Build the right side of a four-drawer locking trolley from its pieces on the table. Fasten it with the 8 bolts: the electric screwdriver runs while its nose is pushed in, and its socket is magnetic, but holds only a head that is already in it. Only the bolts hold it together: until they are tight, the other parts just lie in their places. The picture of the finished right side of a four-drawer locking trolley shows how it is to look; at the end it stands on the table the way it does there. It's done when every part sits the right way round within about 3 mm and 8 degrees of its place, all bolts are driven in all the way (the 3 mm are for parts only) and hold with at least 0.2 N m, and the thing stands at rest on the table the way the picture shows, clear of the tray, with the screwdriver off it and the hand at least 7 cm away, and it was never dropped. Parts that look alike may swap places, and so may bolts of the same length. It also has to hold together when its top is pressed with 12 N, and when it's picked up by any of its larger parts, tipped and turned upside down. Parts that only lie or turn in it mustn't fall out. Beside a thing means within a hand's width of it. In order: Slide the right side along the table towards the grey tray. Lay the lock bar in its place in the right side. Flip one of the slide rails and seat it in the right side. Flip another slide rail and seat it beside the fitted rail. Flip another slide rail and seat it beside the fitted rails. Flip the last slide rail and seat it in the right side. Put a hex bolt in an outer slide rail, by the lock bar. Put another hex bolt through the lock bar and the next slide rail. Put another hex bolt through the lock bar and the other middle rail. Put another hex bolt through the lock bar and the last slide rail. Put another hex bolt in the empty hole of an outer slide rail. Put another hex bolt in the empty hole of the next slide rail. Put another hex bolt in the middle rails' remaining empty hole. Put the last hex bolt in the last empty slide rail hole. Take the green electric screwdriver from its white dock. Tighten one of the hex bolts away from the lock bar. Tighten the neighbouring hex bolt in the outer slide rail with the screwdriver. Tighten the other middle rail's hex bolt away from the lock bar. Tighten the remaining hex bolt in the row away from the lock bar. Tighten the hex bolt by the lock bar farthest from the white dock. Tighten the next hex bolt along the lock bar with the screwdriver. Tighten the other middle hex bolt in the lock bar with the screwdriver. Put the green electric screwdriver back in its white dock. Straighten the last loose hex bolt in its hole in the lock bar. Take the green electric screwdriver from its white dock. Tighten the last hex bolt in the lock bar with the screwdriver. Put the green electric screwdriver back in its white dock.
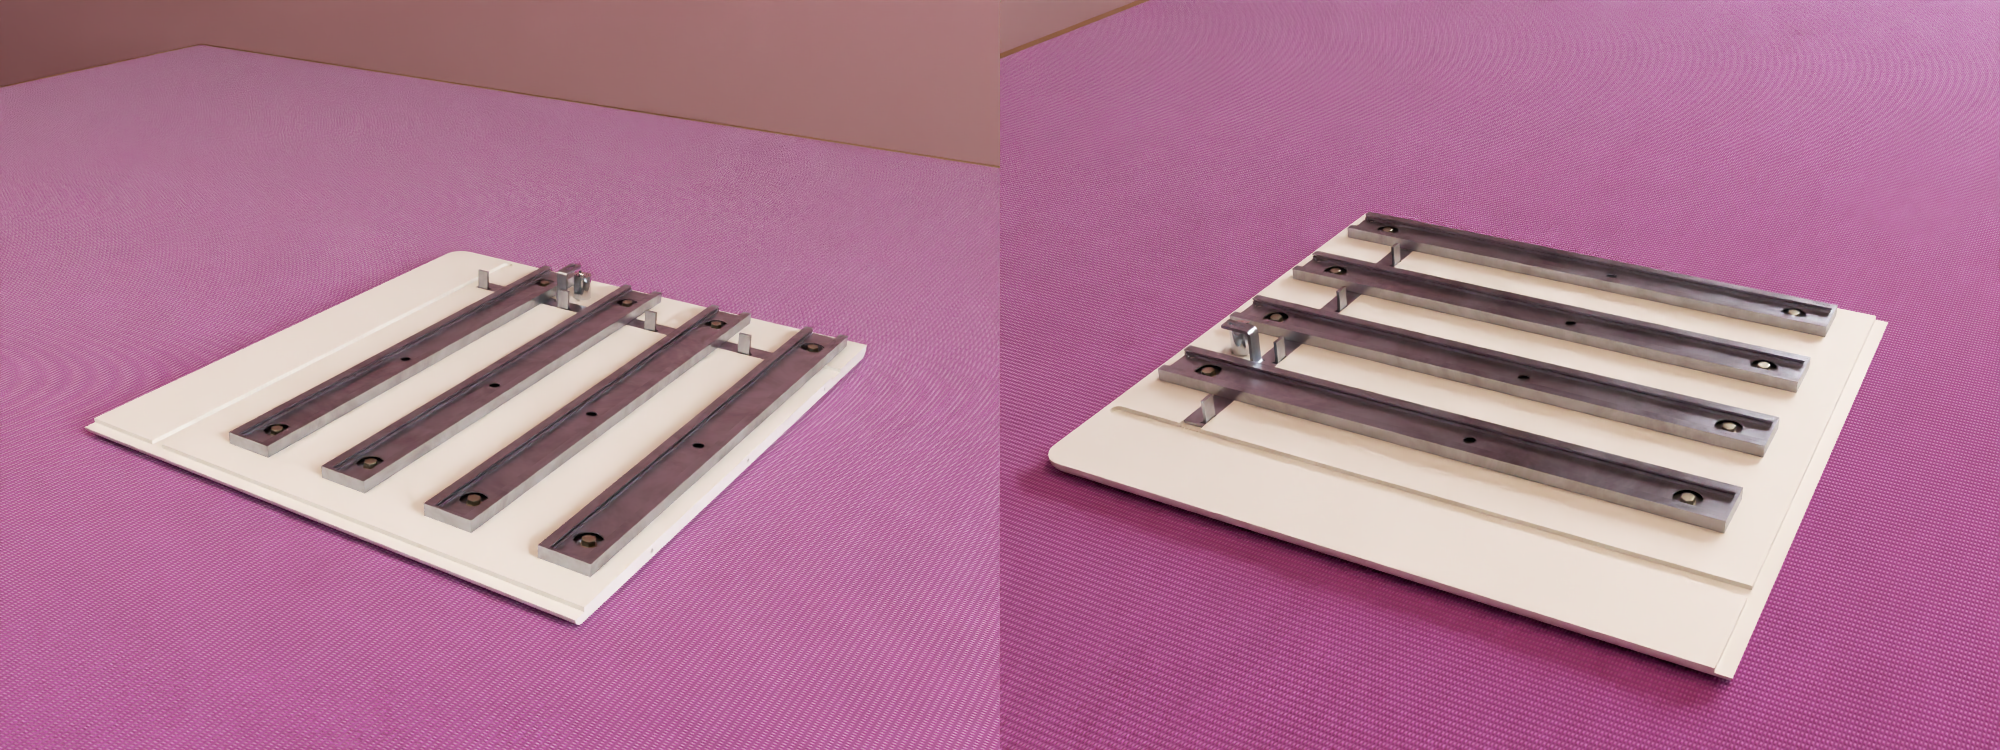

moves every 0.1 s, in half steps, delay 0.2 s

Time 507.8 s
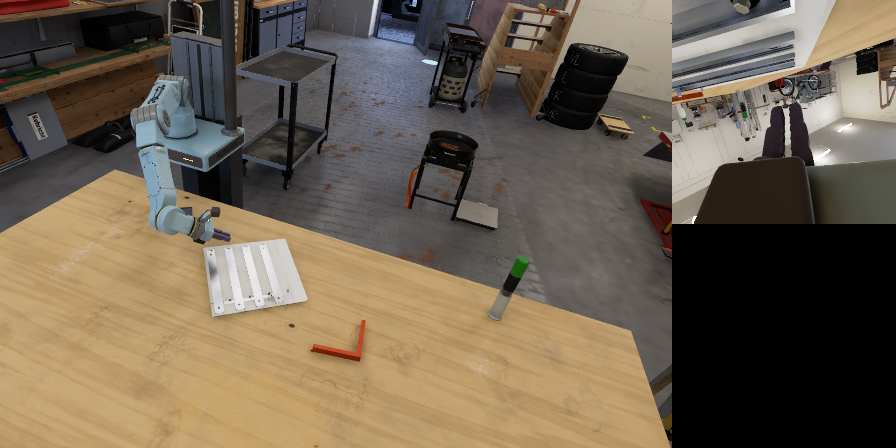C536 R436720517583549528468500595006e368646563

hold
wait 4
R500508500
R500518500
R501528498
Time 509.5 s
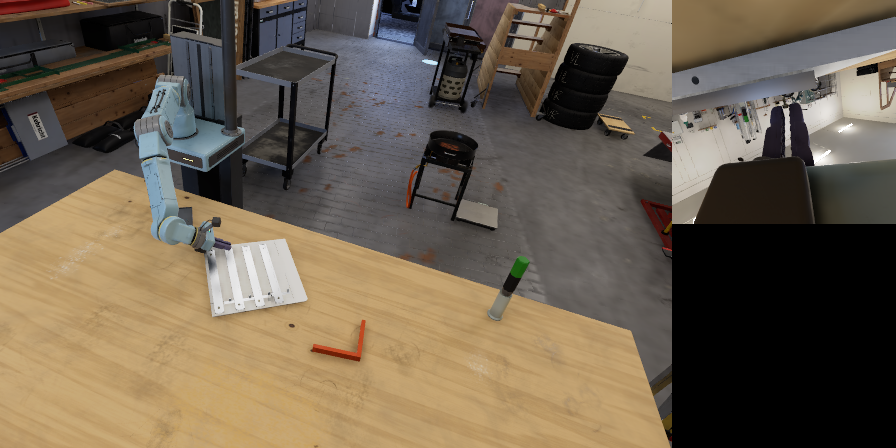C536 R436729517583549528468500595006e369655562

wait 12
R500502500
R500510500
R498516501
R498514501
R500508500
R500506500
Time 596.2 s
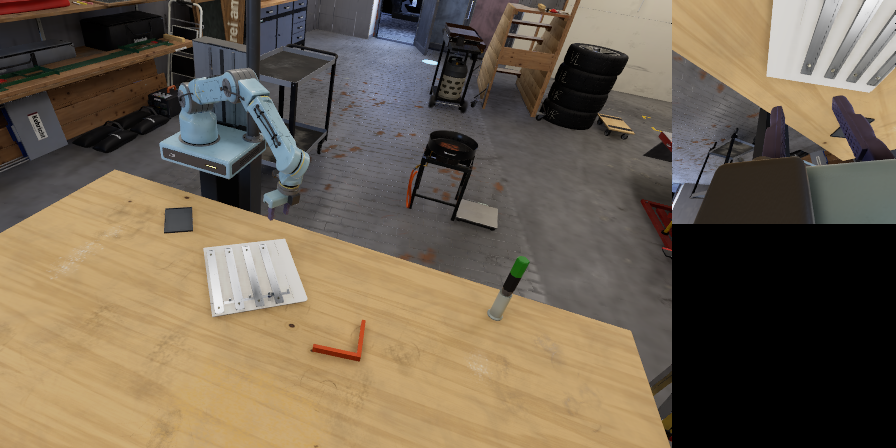C536 R479695526492599511419500442048e436615581

R502448492504562501500
R505450491504562501500
R505450491502560501500
R505452491502556499500
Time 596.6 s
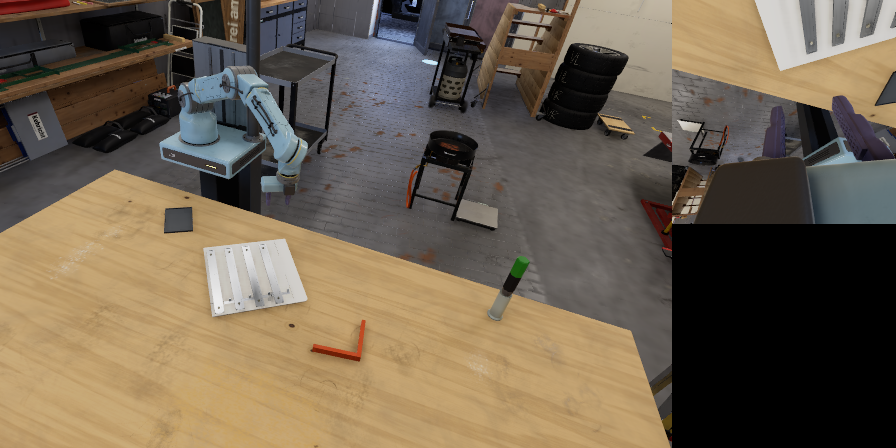C536 R479683524498599516401500487048e435613581

R504458493502550499500
R502470494502536501500
R501482496500520500500
R501492498500510500500
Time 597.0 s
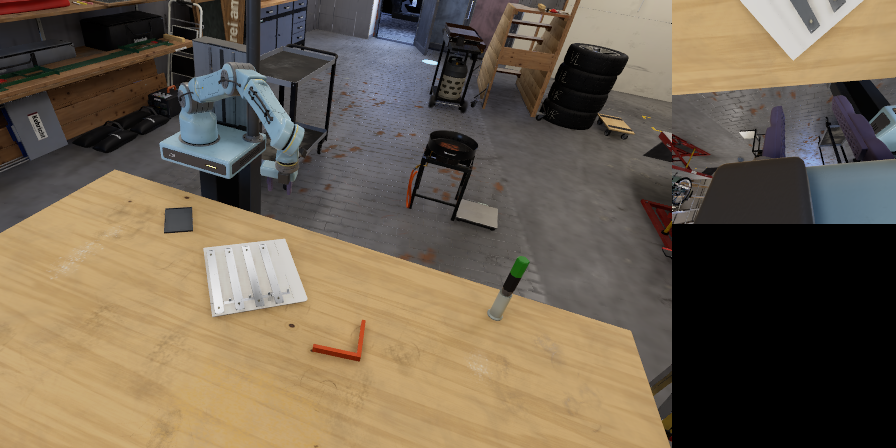C536 R480673523505598517404500528048e434610582

hold
hold
hold
hold
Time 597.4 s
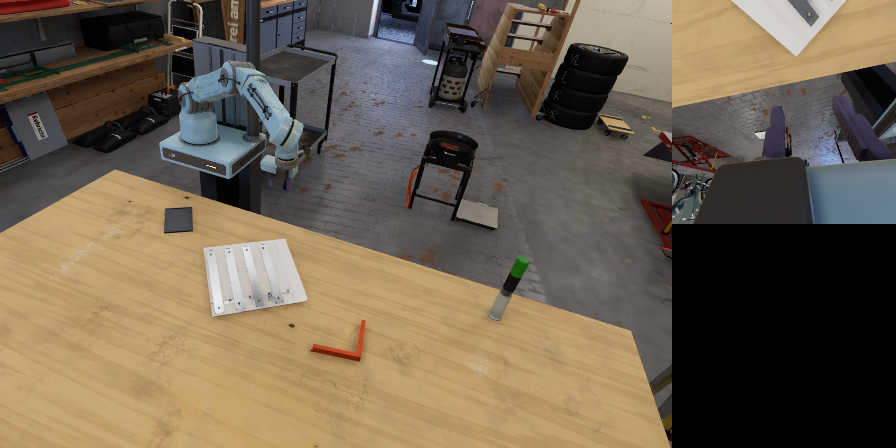C536 R480672523506598517406500534048e434610582

B500502500
B500508500
B500514500
B500520500
B500526500
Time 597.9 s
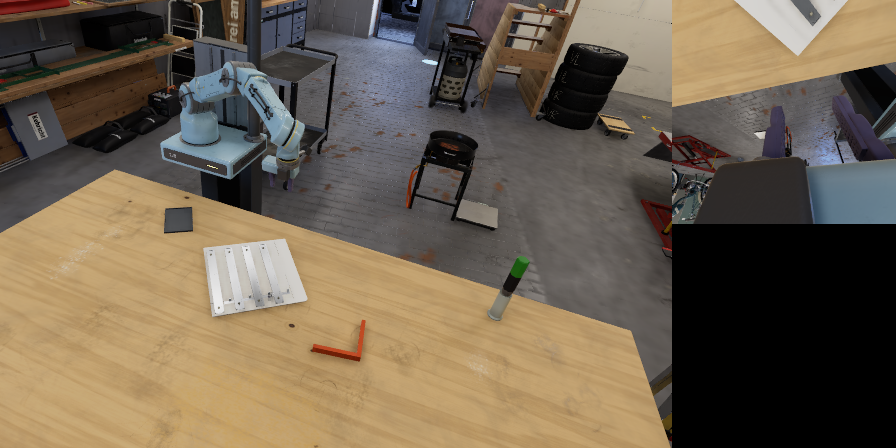C536 R483672521506598517406500534048e437610581

B500531500
B500537499
B500541499
B500546500
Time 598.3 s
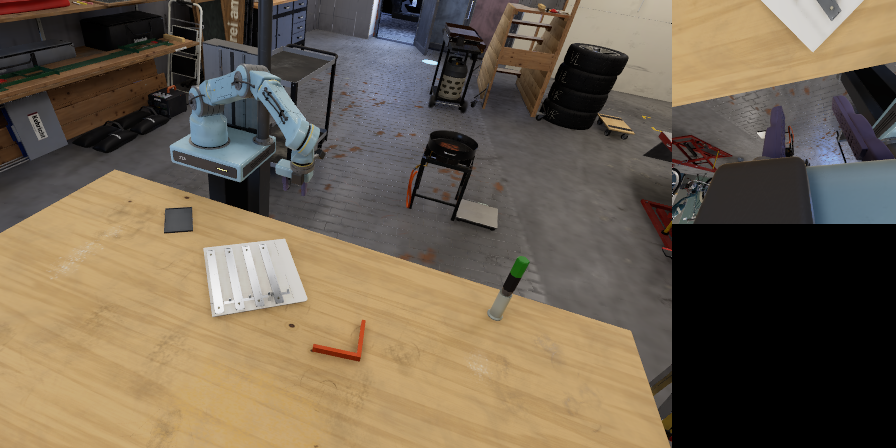C536 R495672517506598517406500534048e449610577

B500550500
B500554499
B500558499
B500562500
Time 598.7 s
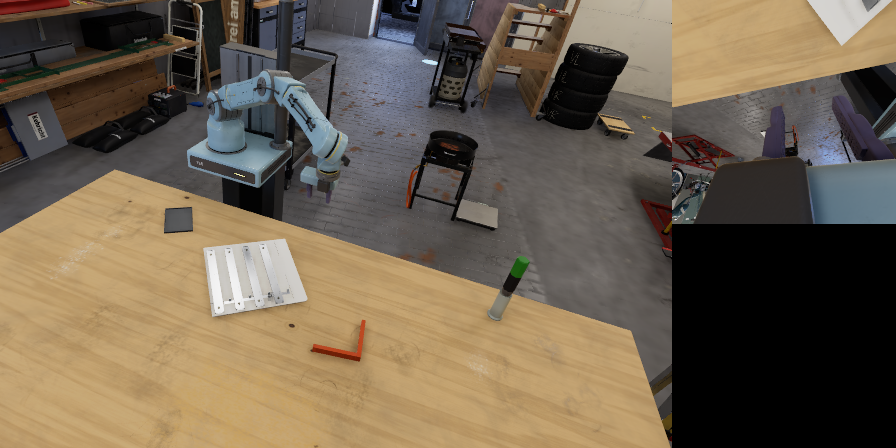C536 R513672510506598517406500534048e464610571

B500564500
B500566499
B500569499
R502502499 B500569499
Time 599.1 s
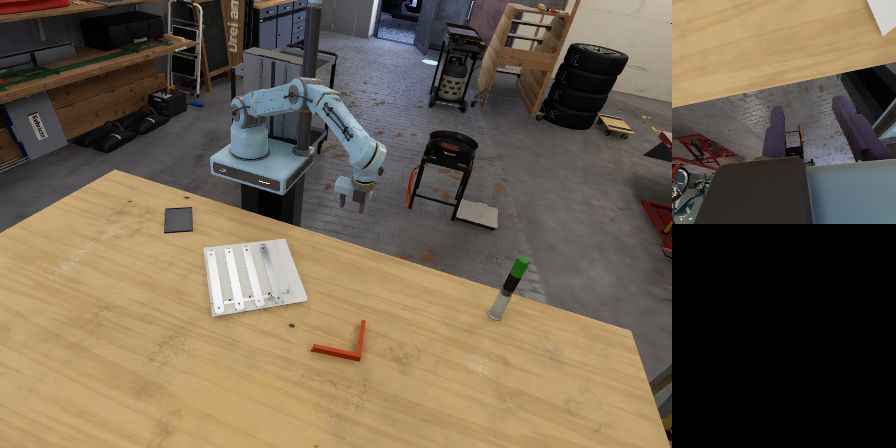C536 R538672501506598517406500534048e489610562

B500571499
B499571500
B499569500
B500568499
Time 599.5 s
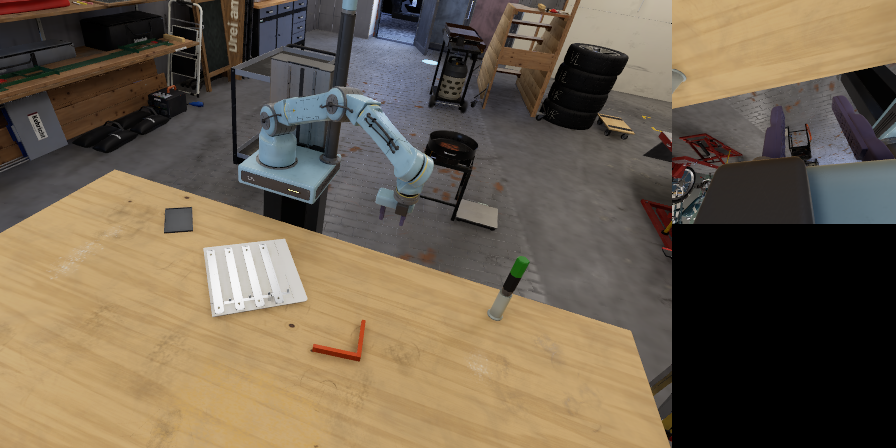C536 R571672488506598517406500534048e525610549

B500567499
B500567499
B499564500
B499562500
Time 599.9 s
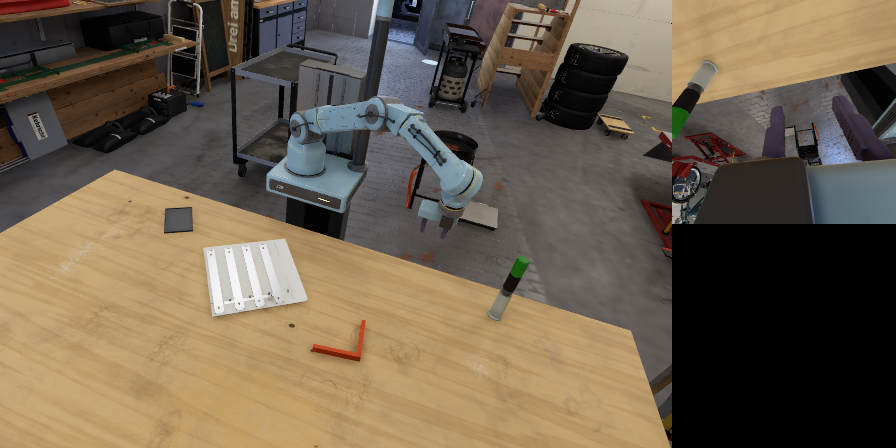C536 R599672478506598517406499535048e553610538

B500558500
B500555499
B499551499
B499547500
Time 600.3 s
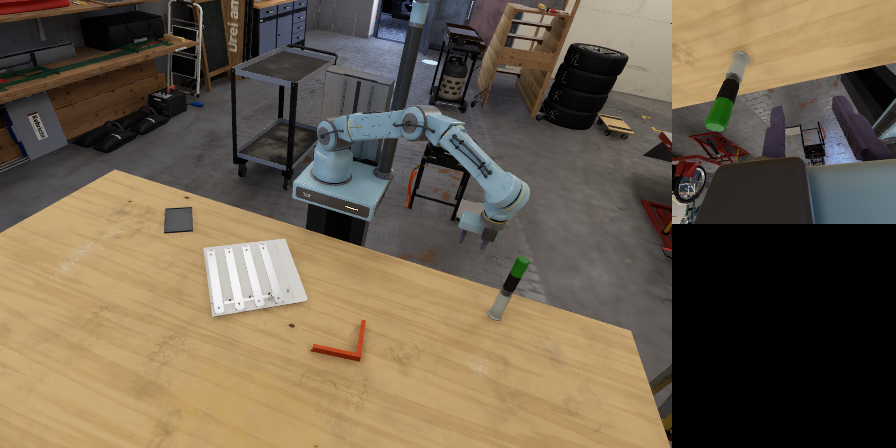C536 R623672469506598517406500535048e578610529

B500542500
B500538499
B500533499
B499527500
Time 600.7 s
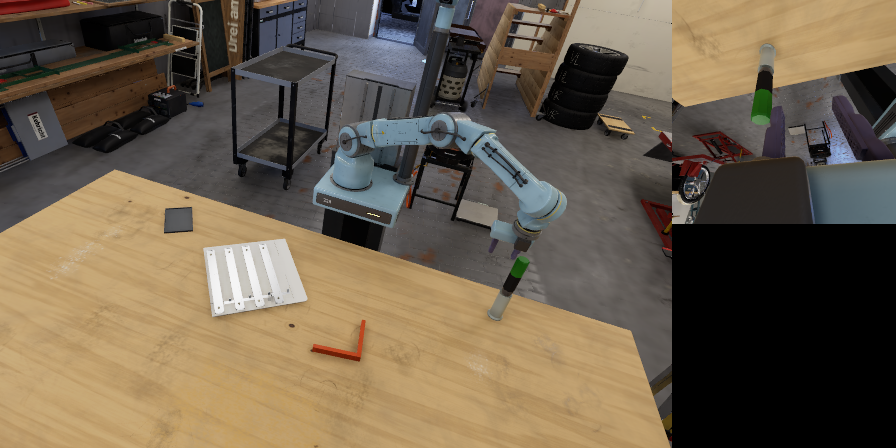C536 R641672462506598517406499535048e595610523

B499521500
B500515500
B500510500
hold
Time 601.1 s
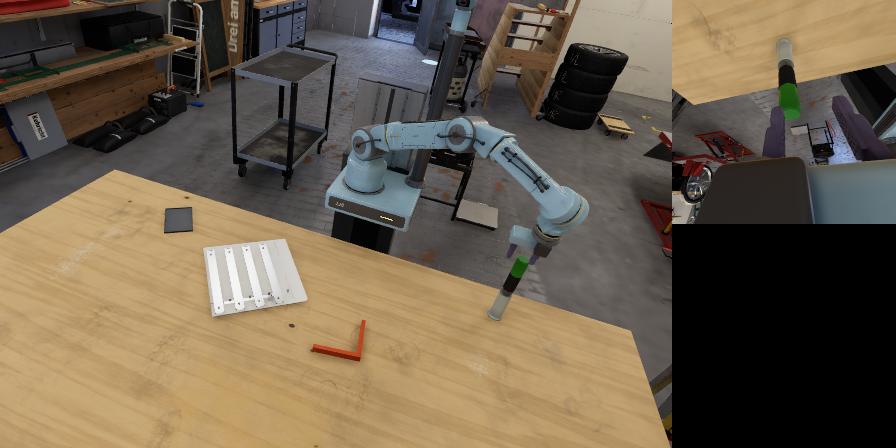C536 R650672459506598517406500535048e605610519

hold
hold
hold
hold
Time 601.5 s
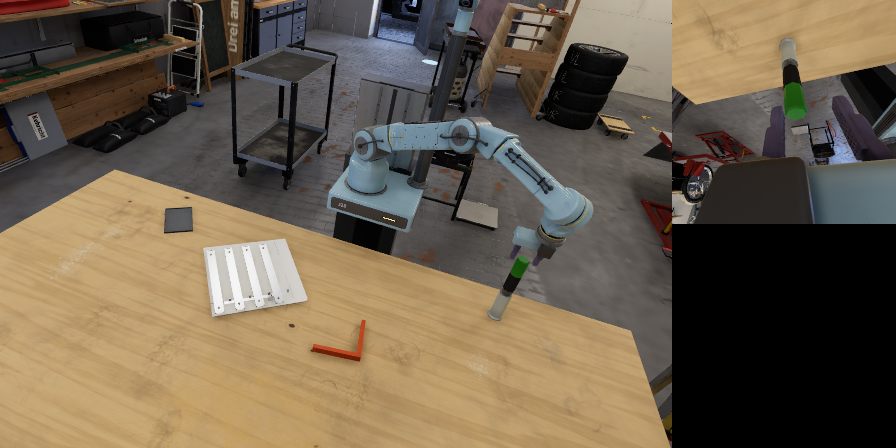C536 R651672459506598517406500535048e605610519

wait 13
R503502505498498499497
R508504515493490502500
R517506530489480503500
R524510542484472504500
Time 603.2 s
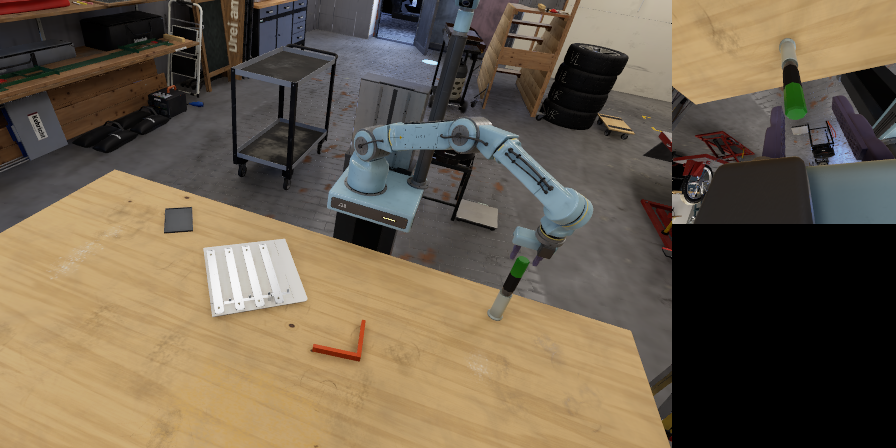C536 R651672459506598516406500534045e606610519

R525514546482468503500
R522520539484472504500
R517530528487480503500
R509540513
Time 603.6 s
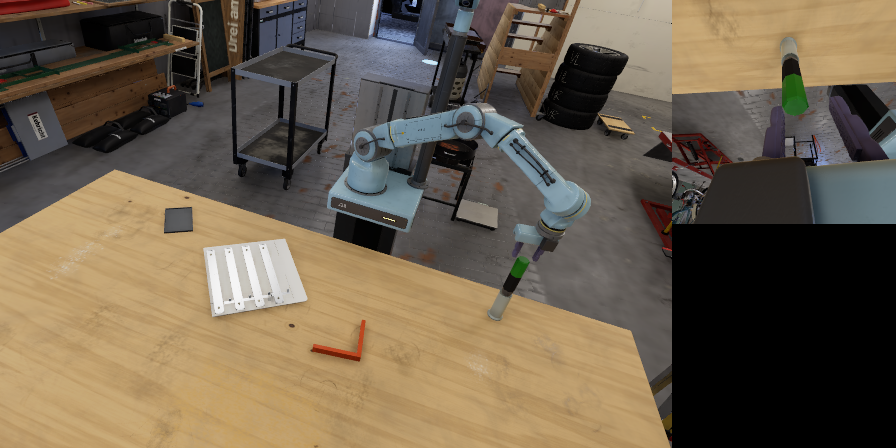C536 R656675468501600505401500513045e610601530

R501544502498496499500
R499548498
R498548499
R500540500
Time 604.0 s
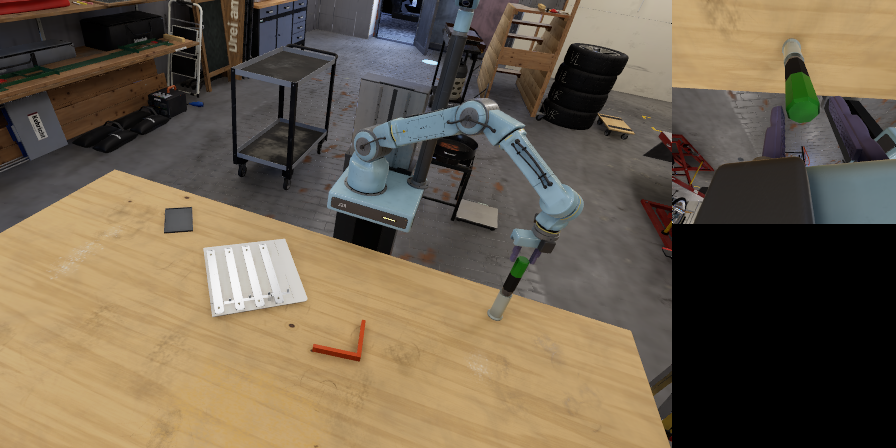C536 R658684471500600500400500505045e612602530

R500532500
R502518501
R500504500500500500460
R500500500500500500460
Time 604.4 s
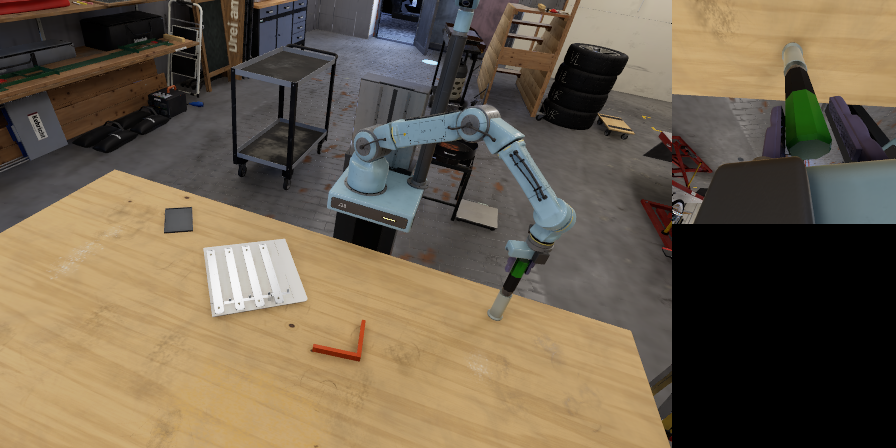C536 R658692471500600500400500505045e613605529

R500500500500500500460
R500500500500500500490
R502500501500500500467
R504496501
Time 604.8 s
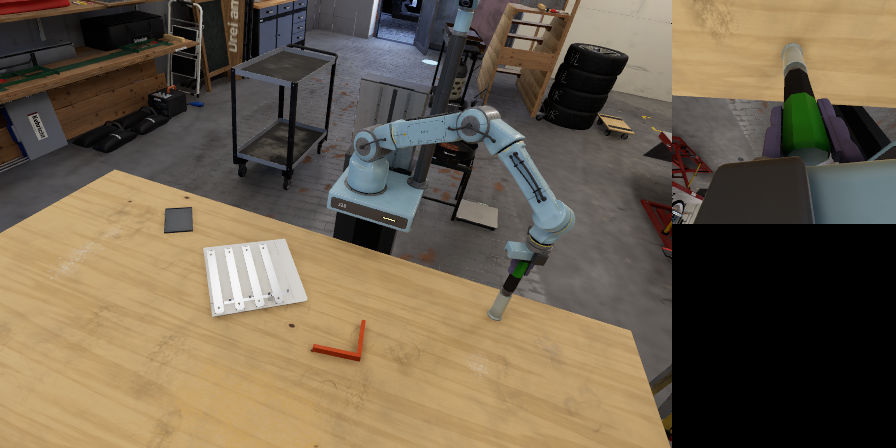C536 R658692471499600500400499506033e613605529

hold
hold
hold
hold
hold
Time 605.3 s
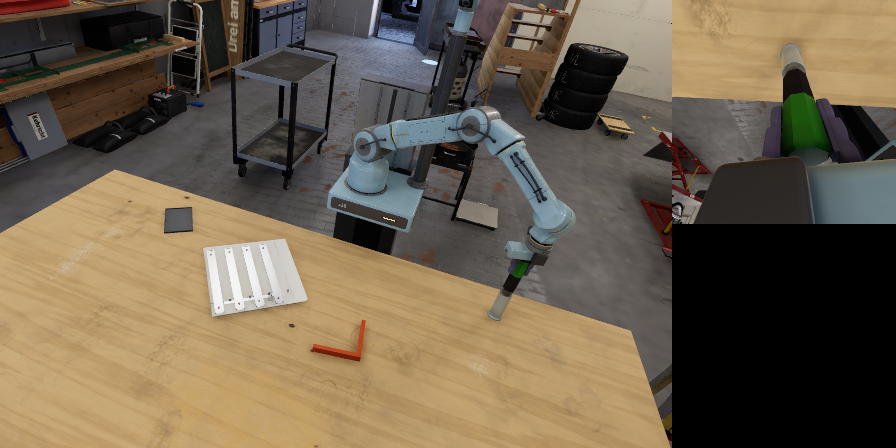C536 R658692471499600500400499506032e613606529

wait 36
R504484501
R504466501
R502444501
R501428498
R500422500
